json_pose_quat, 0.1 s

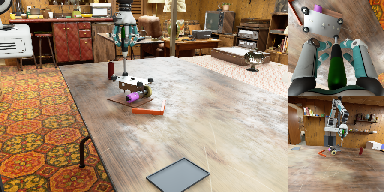R 577 194 255, -3 -1 -100, 18 98 -2, 47, tips 0 -32 146, 30 -10 146, 18 25 146, -18 25 146, -30 -10 146. Base. Camera 171 -961 437, 38 86 -35, 92 -40 0
{"arm": {"position": [0.577, 0.194, 0.255], "rotation": [0.016, -0.091, -0.996, 0.009], "gripper": 0.047, "thumb": [0.000, -0.032, 0.146], "index": [0.030, -0.010, 0.146], "middle": [0.018, 0.025, 0.146], "ring": [-0.018, 0.025, 0.146], "little": [-0.030, -0.010, 0.146]}, "base": [0.000, 0.000, 0.000]}

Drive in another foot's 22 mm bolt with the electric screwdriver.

{"arm": {"position": [0.577, 0.194, 0.258], "gripper": 0.054, "thumb": [0.000, -0.034, 0.147], "index": [0.033, -0.011, 0.147], "middle": [0.021, 0.029, 0.147], "ring": [-0.020, 0.028, 0.147], "little": [-0.033, -0.011, 0.147]}}
